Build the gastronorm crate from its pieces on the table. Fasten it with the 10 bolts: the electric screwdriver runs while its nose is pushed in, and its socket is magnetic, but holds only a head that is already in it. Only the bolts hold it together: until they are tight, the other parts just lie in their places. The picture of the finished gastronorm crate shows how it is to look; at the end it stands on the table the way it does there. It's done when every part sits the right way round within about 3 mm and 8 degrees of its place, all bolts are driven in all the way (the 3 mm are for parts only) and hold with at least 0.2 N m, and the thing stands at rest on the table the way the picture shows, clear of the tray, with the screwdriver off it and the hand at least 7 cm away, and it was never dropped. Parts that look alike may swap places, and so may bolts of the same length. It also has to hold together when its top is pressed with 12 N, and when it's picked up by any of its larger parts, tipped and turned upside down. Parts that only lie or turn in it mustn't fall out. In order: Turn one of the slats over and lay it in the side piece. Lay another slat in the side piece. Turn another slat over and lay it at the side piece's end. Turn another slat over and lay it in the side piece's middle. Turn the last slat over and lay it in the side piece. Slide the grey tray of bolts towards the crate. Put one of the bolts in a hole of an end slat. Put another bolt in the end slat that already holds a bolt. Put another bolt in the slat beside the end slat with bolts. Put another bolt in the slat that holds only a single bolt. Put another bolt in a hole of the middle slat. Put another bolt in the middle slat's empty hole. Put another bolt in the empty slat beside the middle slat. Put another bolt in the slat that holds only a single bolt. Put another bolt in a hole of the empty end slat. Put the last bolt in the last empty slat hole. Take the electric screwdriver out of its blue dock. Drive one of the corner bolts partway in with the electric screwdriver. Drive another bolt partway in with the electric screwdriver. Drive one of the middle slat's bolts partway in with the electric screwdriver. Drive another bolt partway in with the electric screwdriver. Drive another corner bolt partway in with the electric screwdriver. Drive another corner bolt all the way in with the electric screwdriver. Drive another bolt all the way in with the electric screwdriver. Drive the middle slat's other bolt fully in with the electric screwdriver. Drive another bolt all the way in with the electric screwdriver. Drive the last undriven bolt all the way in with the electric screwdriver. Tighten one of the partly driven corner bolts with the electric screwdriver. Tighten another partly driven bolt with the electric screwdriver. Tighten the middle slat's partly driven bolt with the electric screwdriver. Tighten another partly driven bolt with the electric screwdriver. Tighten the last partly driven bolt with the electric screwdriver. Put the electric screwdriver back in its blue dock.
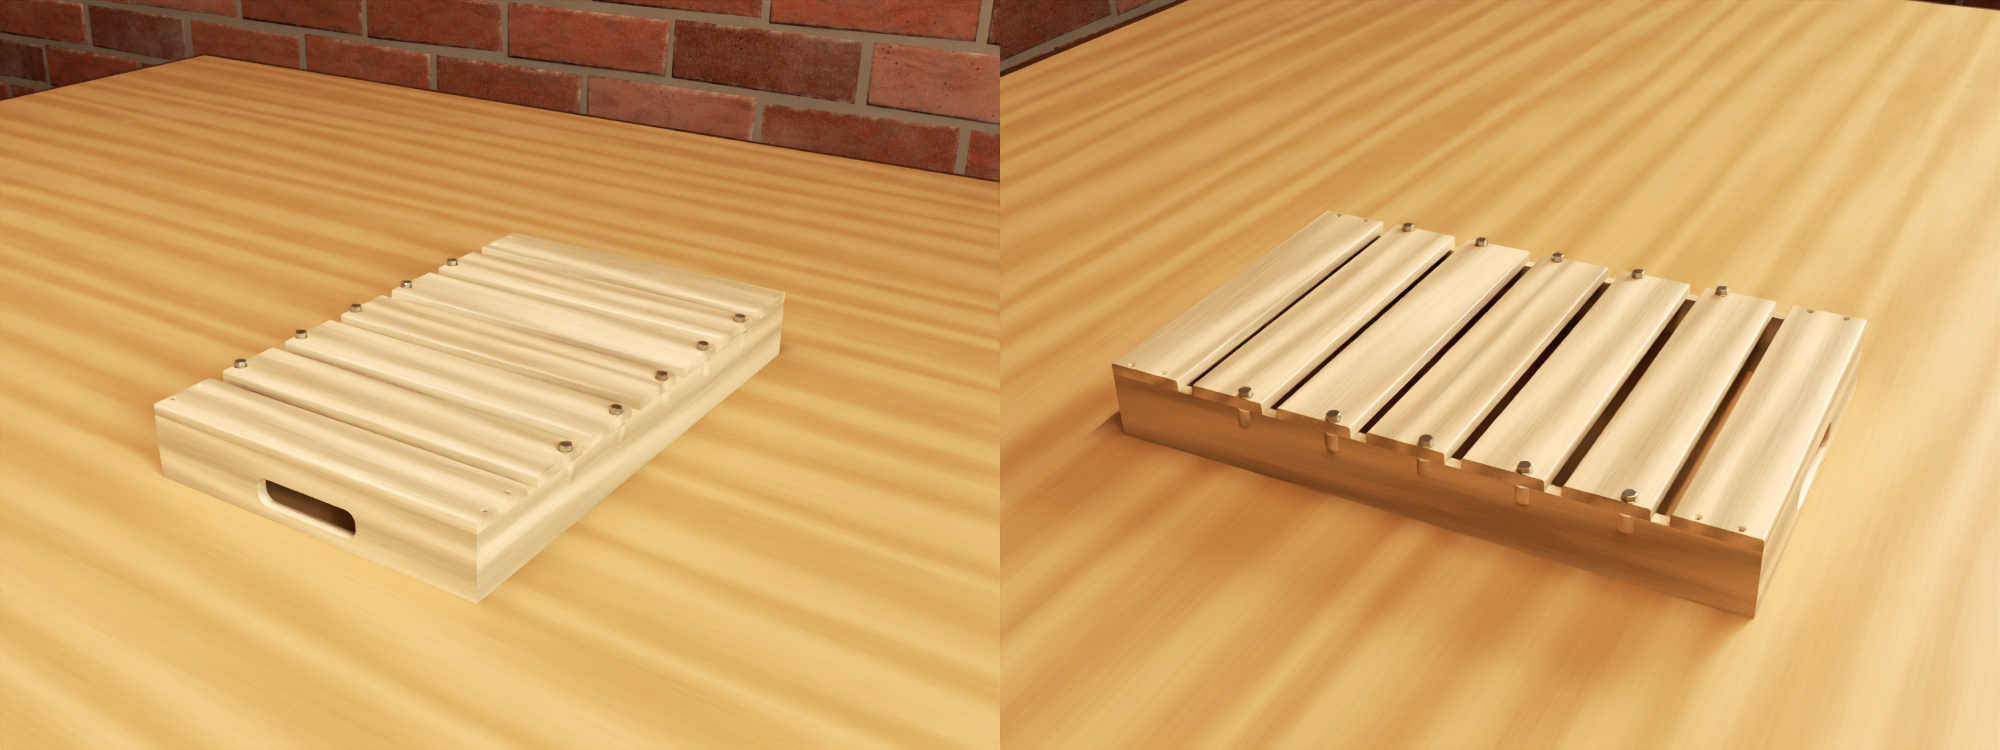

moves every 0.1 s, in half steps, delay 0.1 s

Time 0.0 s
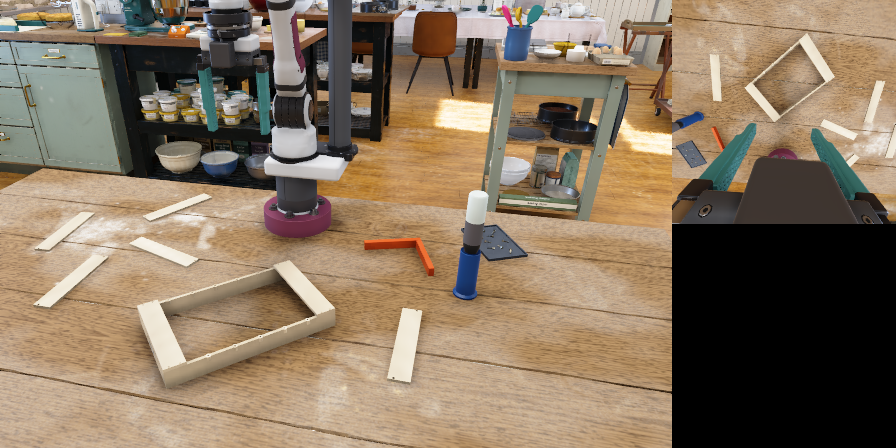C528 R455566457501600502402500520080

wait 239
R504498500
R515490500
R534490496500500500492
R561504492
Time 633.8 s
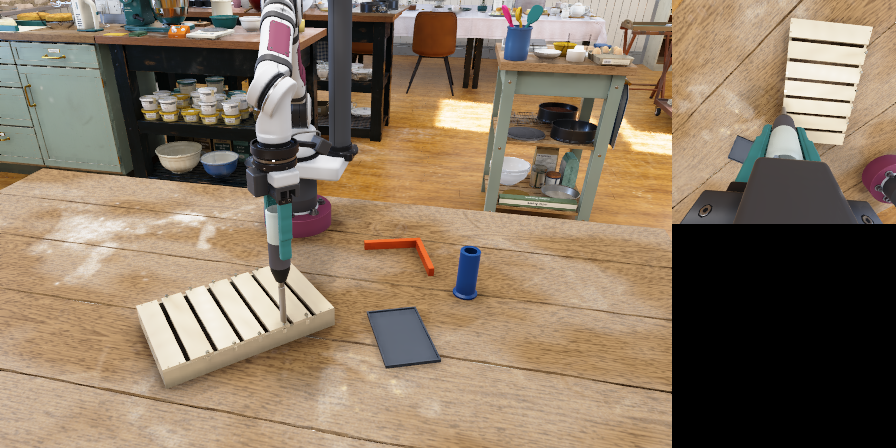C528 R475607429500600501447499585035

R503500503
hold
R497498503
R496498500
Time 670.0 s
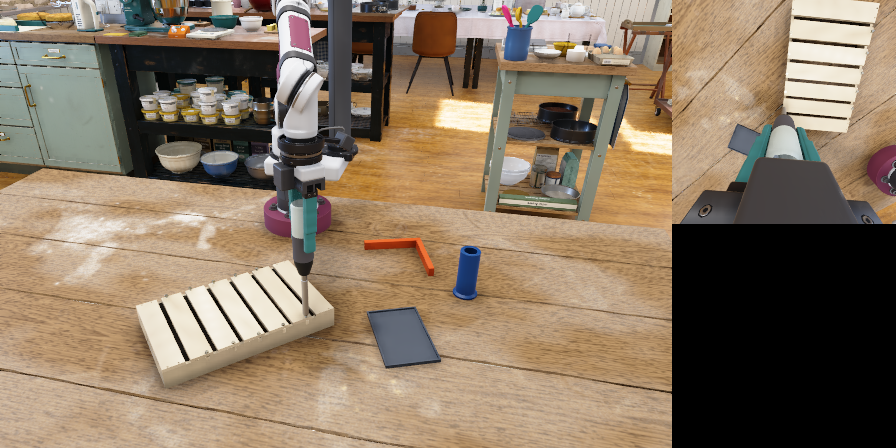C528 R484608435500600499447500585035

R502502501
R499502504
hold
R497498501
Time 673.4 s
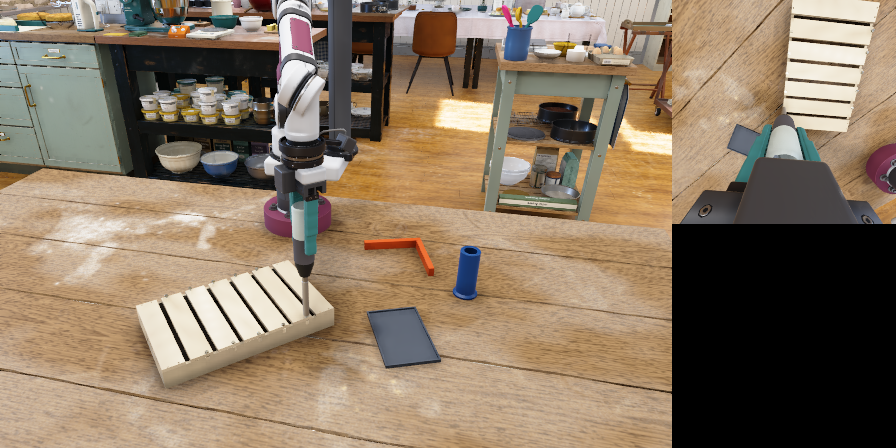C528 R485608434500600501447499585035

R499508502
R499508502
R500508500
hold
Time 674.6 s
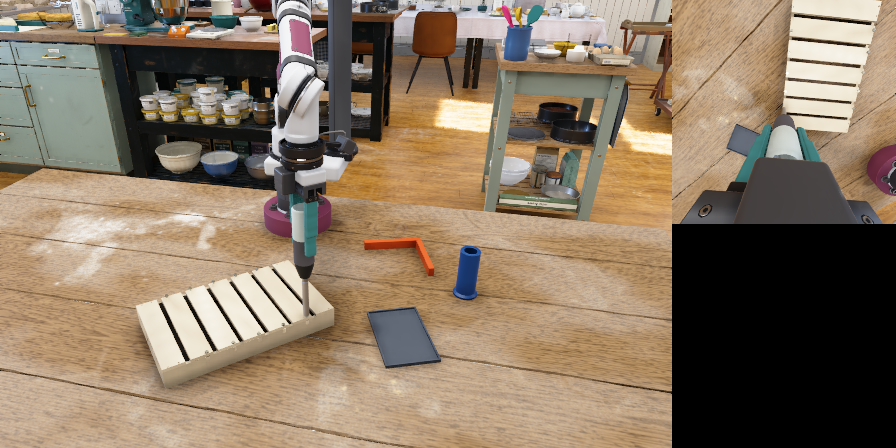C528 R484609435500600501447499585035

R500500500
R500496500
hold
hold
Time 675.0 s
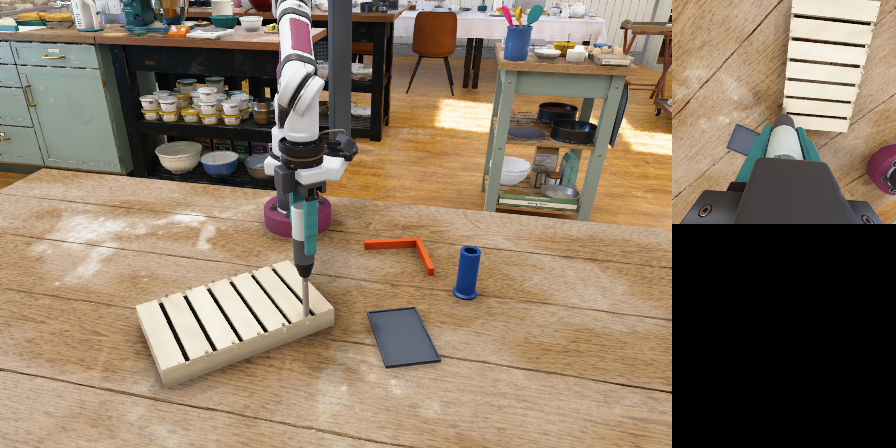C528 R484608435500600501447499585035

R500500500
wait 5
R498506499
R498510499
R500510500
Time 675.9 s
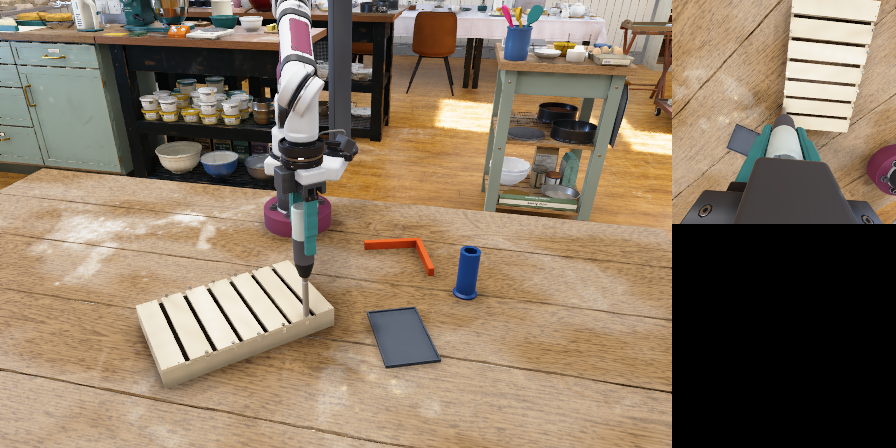C528 R484609435500600501447499585035

R500508500
hold
hold
hold
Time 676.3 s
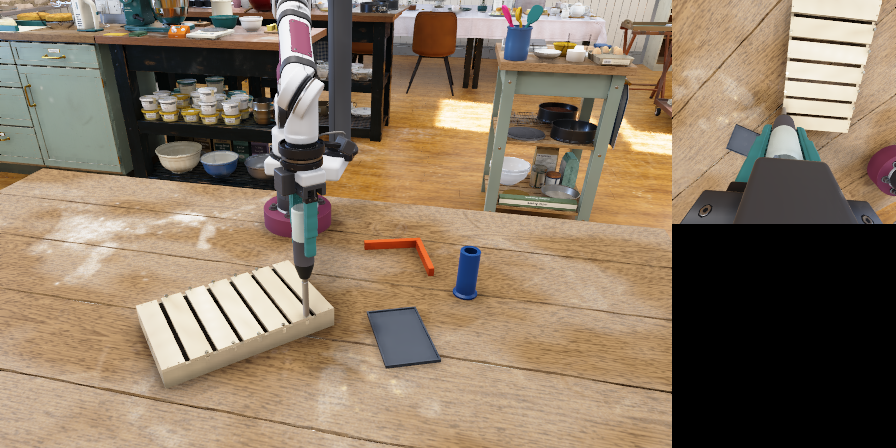C528 R484609435500600501447499585035

hold
hold
hold
R499506502
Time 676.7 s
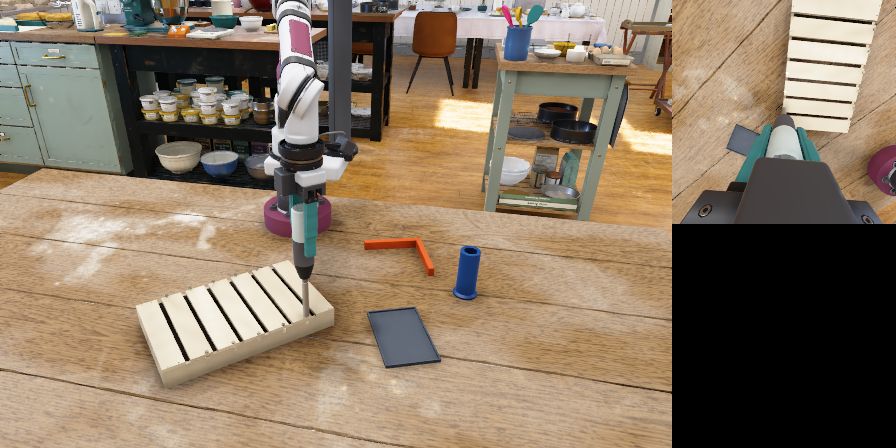C528 R484609435500600501447499585035

hold
R500506500
hold
R500508500
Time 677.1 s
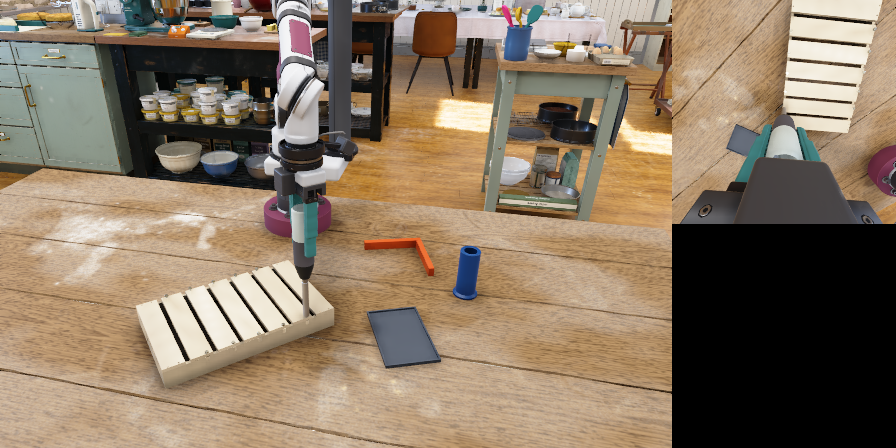C528 R484609435500600501447499585035

hold
hold
hold
hold
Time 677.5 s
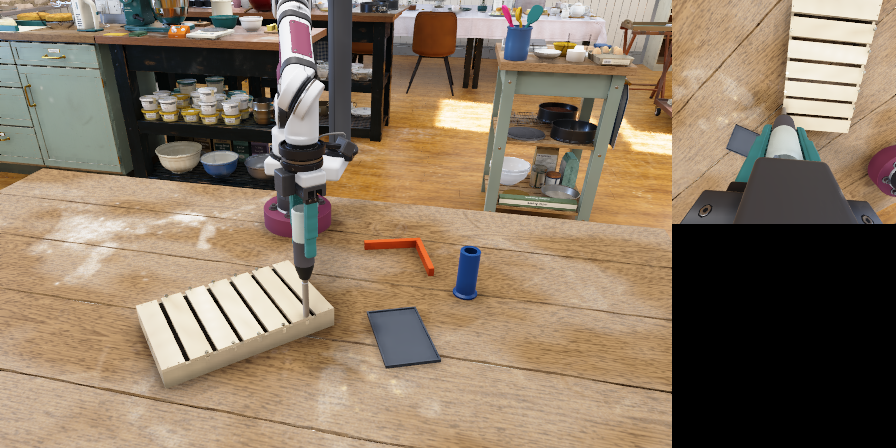C528 R484610435500600501447499585035

hold
R500508500
hold
hold
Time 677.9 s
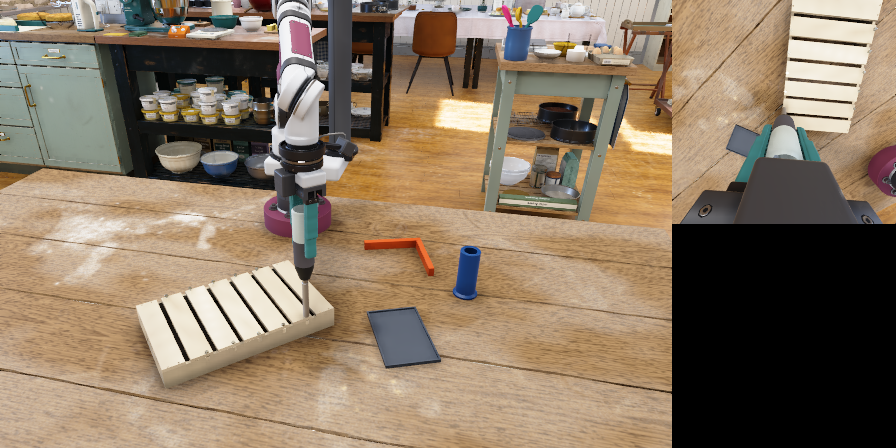C528 R484610435500600501447499585035

hold
hold
R498508499
hold
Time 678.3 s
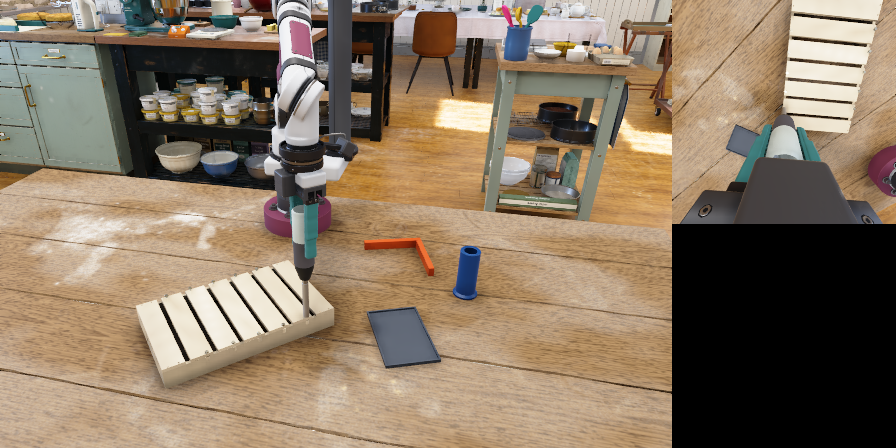C528 R484610435500600501447499585035

R500506500
hold
hold
hold
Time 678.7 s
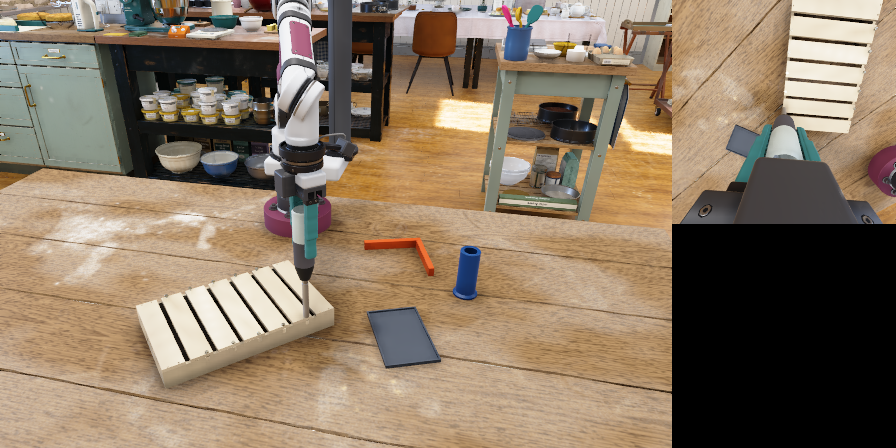C528 R484610435500600501447499585035

hold
hold
hold
hold
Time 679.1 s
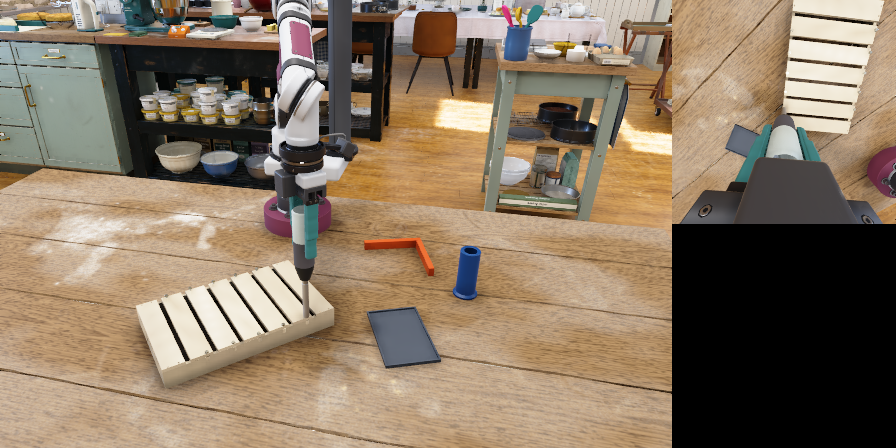C528 R484610435500600501447499585035

hold
R498502499
R498498499
R500498500
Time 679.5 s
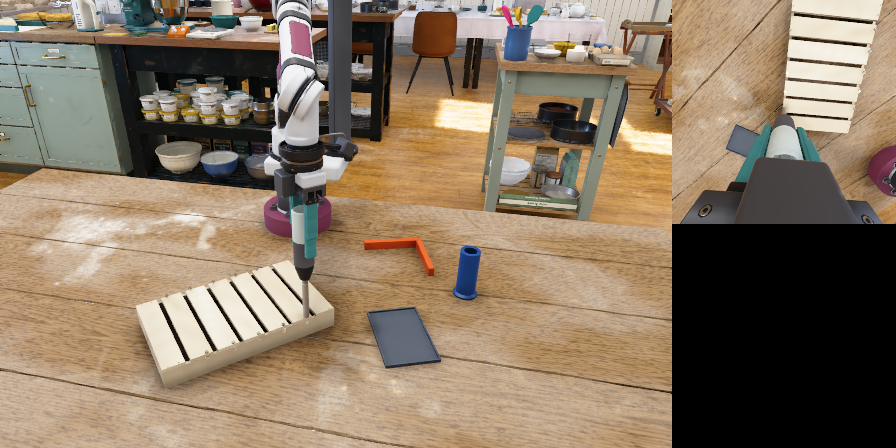C528 R484610435500600501447499585035

R500500500
hold
hold
hold
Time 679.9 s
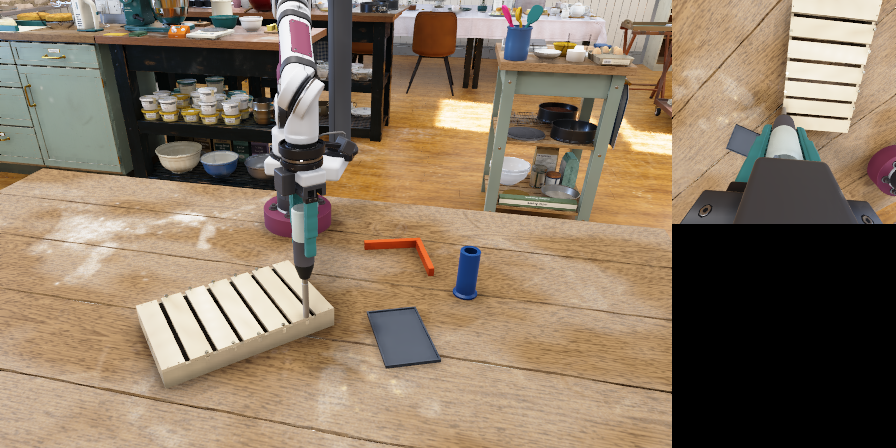C528 R484609435500600501447499585035

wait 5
R500500500
R494500500499500497500
R487500499499500491500
R479500498501500487500
R475502499500500485500
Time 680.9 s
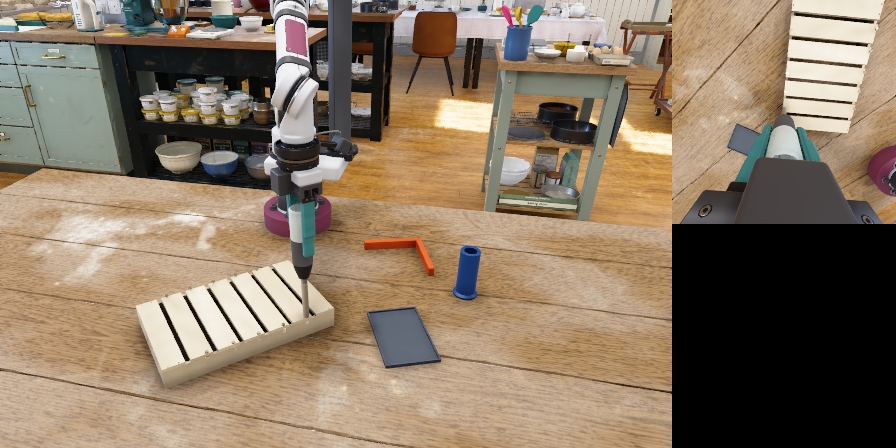C528 R483609435503600501447501585035

R472502500500500483500
R472504500500500483500
R472504500500500483500
R472506500500500483500
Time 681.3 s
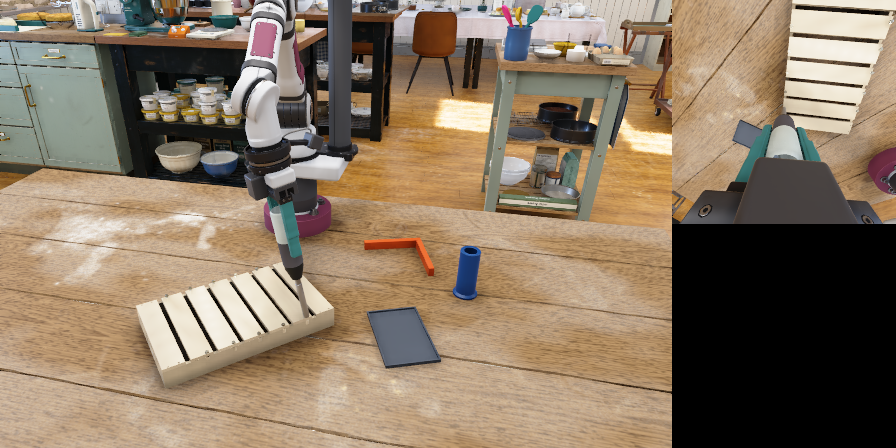C528 R478609434518598501448509585035

R473506502500500485500
R473506502500502485500
R476506501500502483500
R477506499501500486500
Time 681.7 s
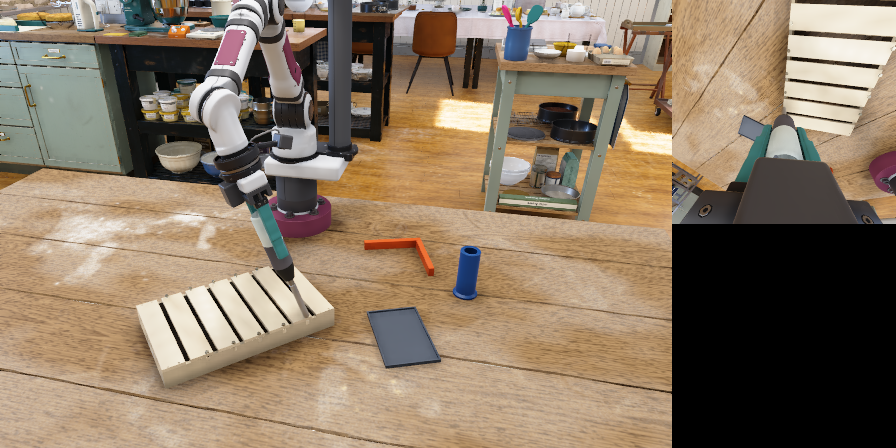C528 R474610435533594500450517585035

R481500499501498487500
R487494501501500492500
R492486510501500498500
R493480523499500508500
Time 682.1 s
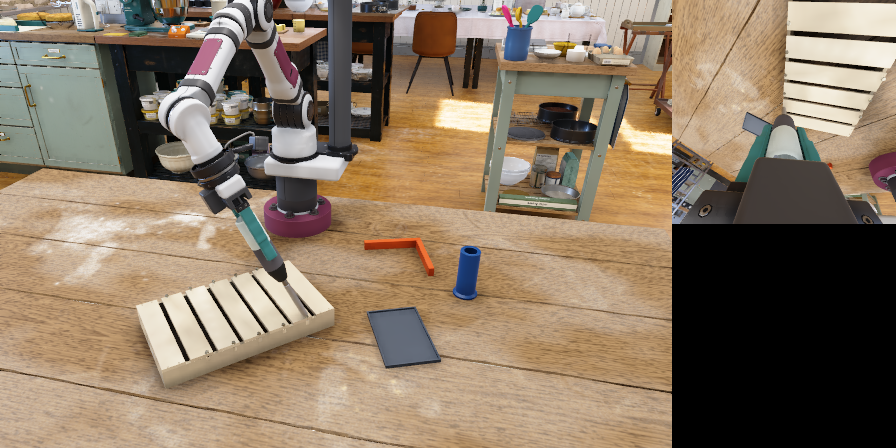C528 R470610435543590501452522585035

R489478545500500517500
R481478565502500522500
R476482578501500524500
R472484581501500526500
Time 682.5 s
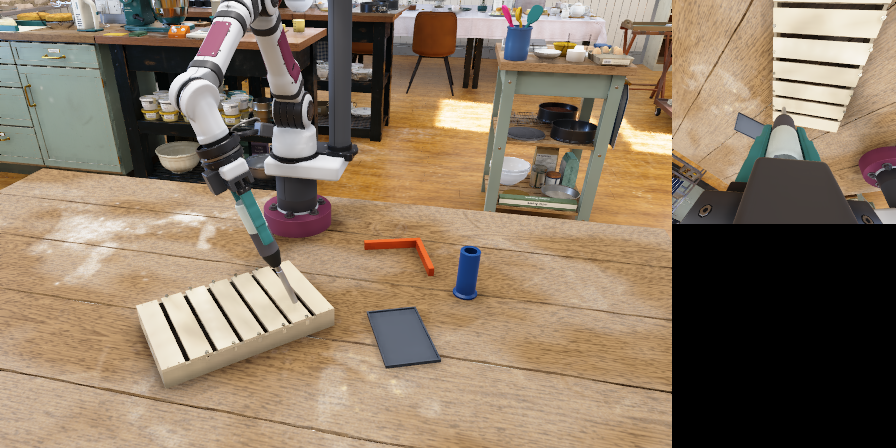C528 R467607443533594500450517585035

R472488581502498527500
R473490580503498525500
R476492577501500524500
R480496572502500522500
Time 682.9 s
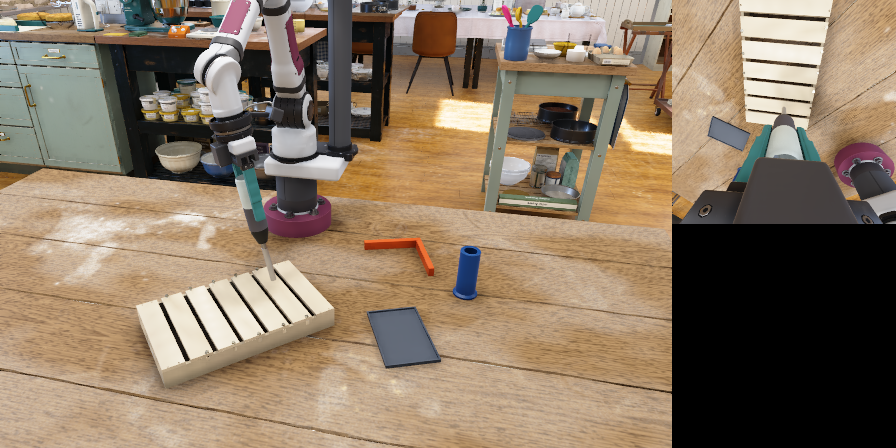C528 R461605460515599500448508585035

R486500557503500520500
R492504538502500516500
R496506520
R499506508501500503500
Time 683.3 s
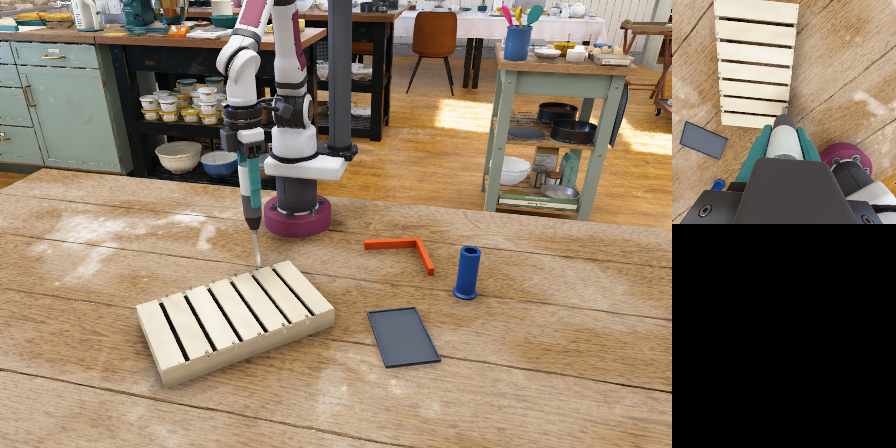C528 R458606472501600500447501585035

R499504502
hold
hold
hold
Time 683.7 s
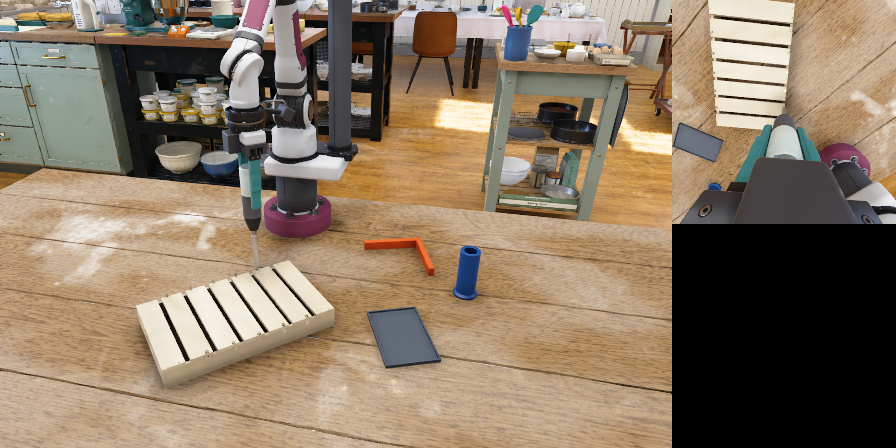C528 R458607473500600500447500585035

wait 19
R501502498
R499504497
R499506497
R499504497
R501504498
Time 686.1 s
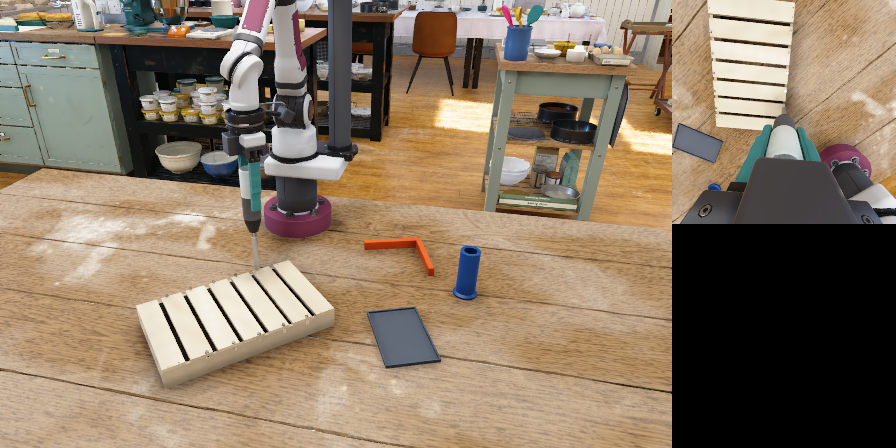C528 R458608472500600501447499585035

R502502501
hold
R497498501
hold
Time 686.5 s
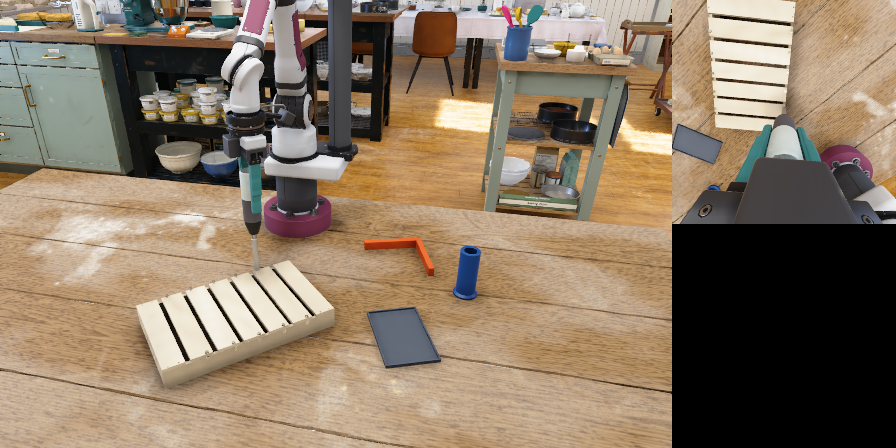C528 R458609472499600500447499585035

R499500497
hold
R501500498
R500502500
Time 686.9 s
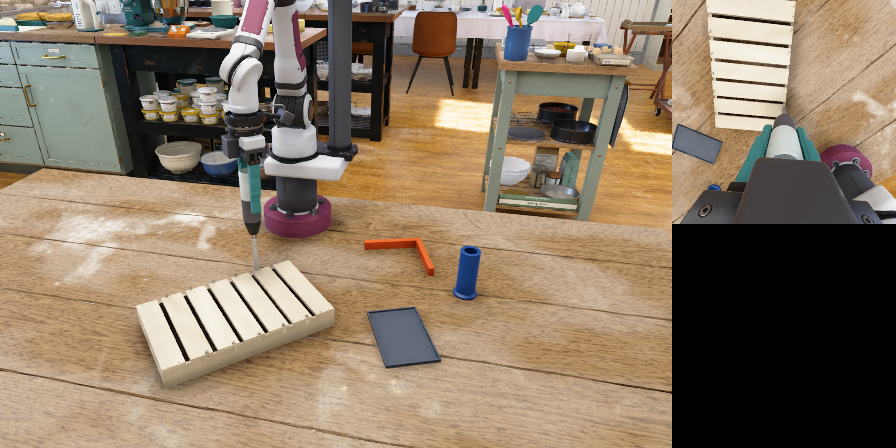C528 R458609472500600501447499585035

R499504502
R499506502
R500508500
hold
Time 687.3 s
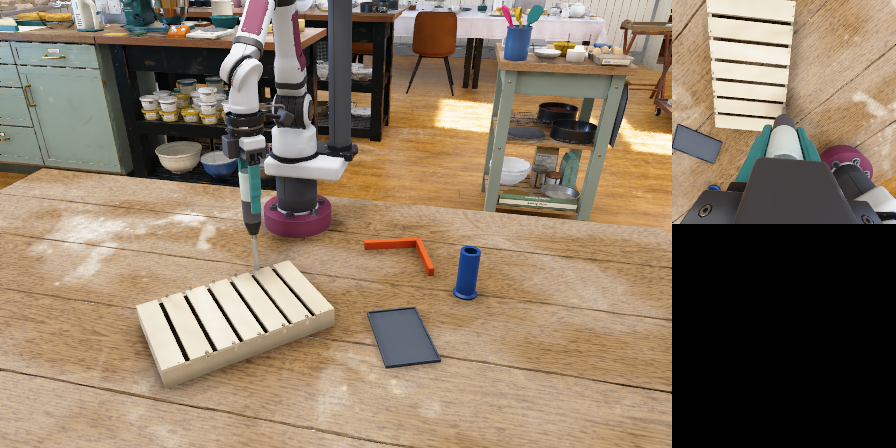C528 R458609472500600500447500585035

hold
hold
hold
hold
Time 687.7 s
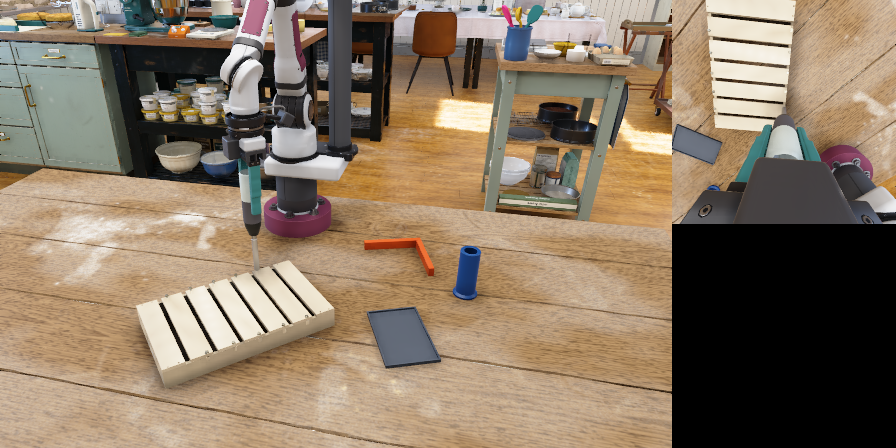C528 R458609472500600501447499585035

hold
hold
hold
hold
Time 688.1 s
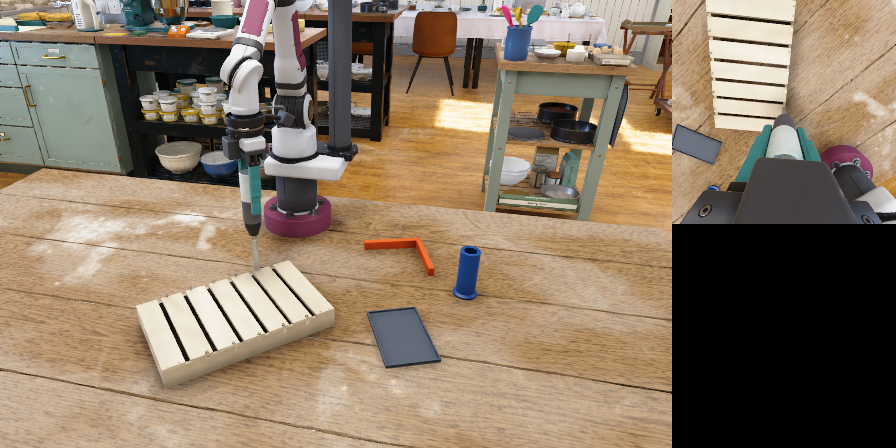C528 R458609472500600501447499585035

hold
R500506500
R500508500
hold
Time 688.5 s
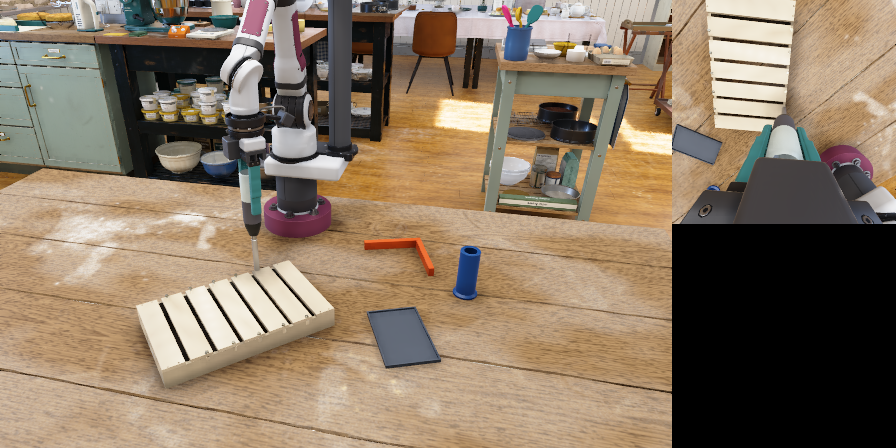C528 R458610472500600501447499585035

R499506502
hold
R500506500
hold
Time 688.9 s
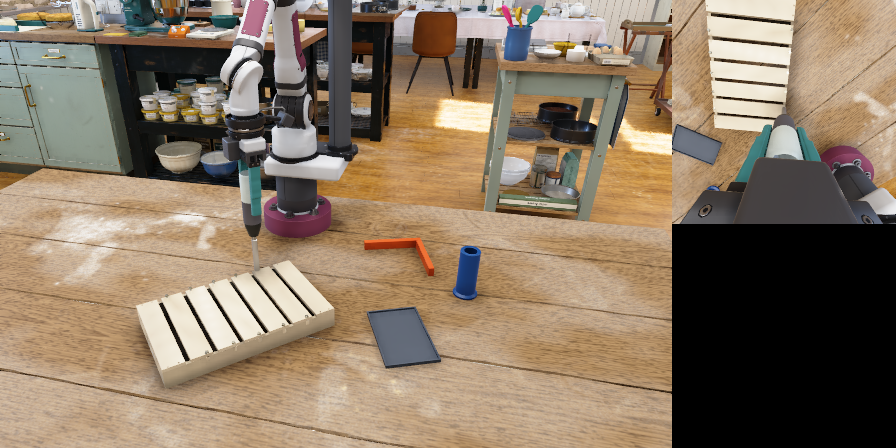C528 R458610472500600500447500585035

hold
hold
hold
hold
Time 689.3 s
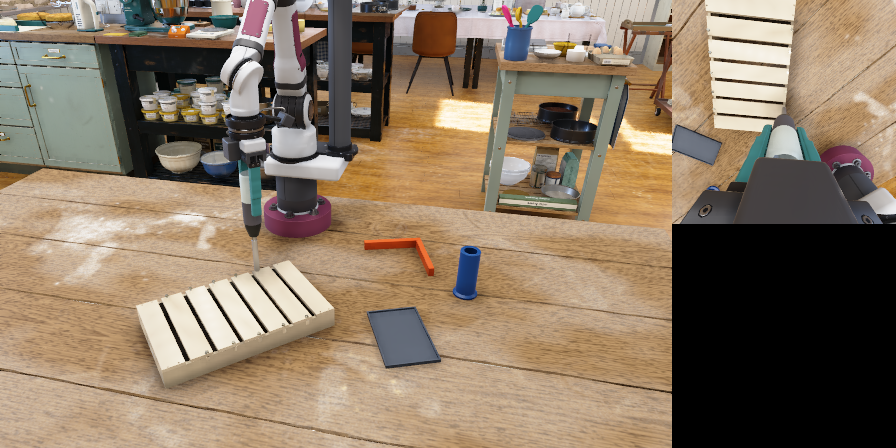C528 R458610472500600501447499585035

R498506499
hold
R500506500
R500506500
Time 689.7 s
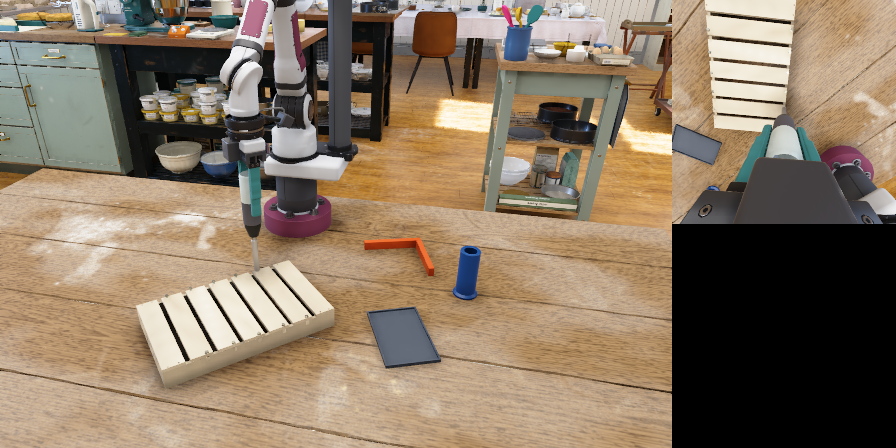C528 R457610472500600501447499585035

hold
hold
hold
hold
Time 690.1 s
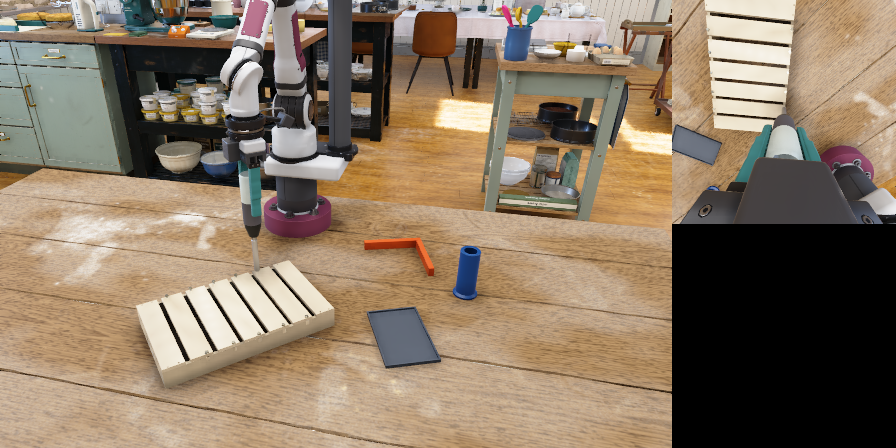C528 R458610472500600501447499585035

hold
R498502499
R500496500
R500496500
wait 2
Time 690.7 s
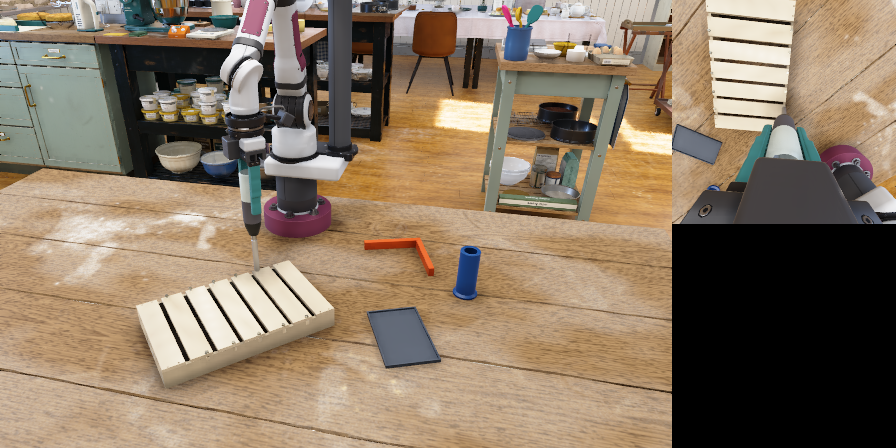C528 R458609472500600501447499585035

hold
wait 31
R498500499
R493500497501500498500
R488500493503500493500
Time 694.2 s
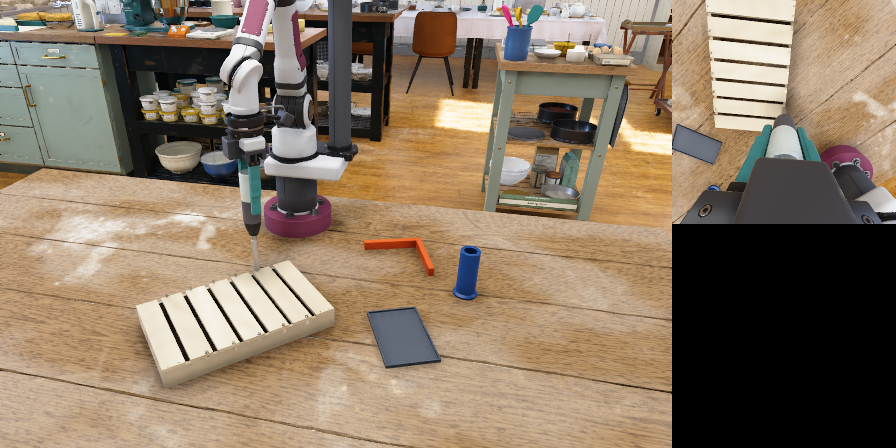C528 R457609472500600501447499585035

R481500488506500490500
R478502485507500488500
R476502484508500486500
R476504484508500486500
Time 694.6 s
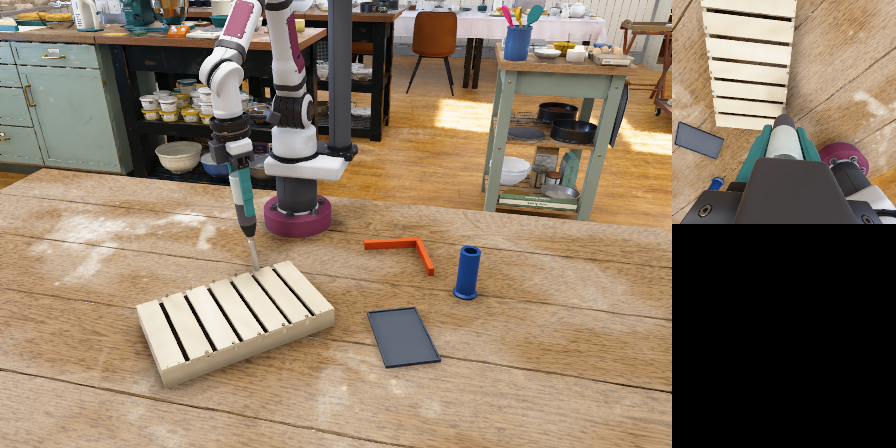C528 R454609470509599506447500585035

R475506486508502486500
R477506487508502486500
R477508487508500486500
R477508487508500486500
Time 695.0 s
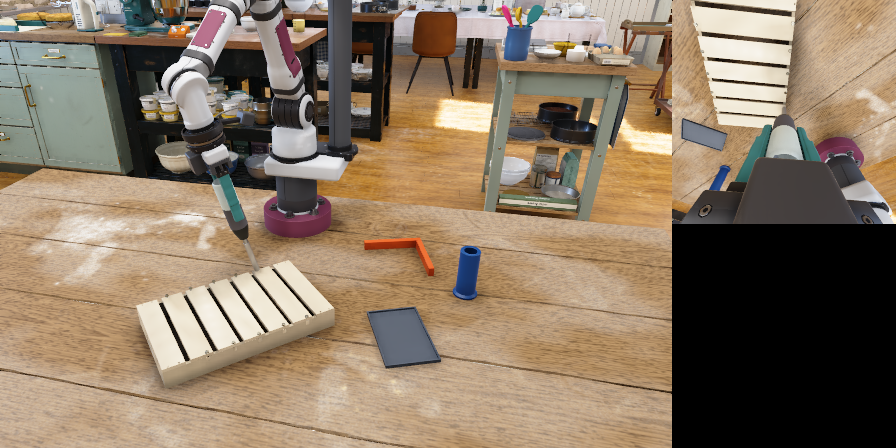C528 R450609468523596514447500585035

R479508487508500486500
R480506490507500488500
R484502492504500489500
R491494494502500494500
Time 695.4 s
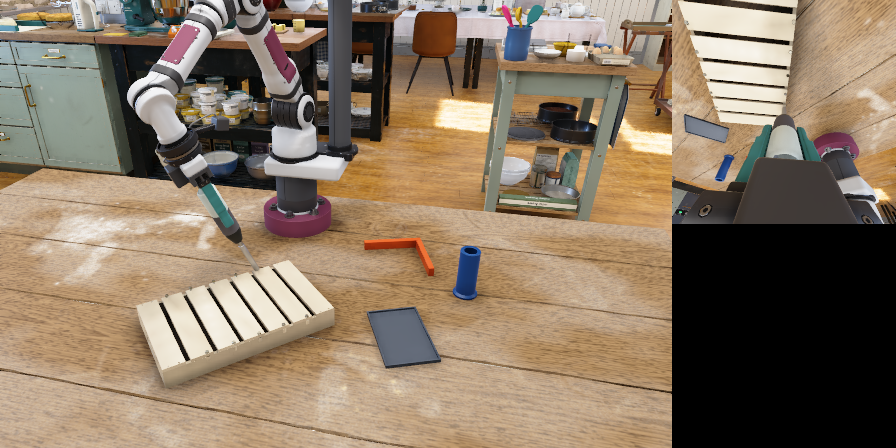C528 R446610465534592521447500585035

R500482500498500506500
R507470503488500519500
R510466506478500534500
R512470507474500545500
